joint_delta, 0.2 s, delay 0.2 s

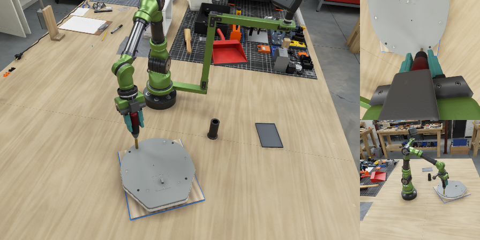R joints 9 5 2 114 -1 60 -73, 379 -2 184, 20 18 -96, 67 -74 0, 35. Camera 1027 251 896, -71 -10 -70, -18 98 5

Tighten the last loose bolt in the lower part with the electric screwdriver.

R499496500493492517501492
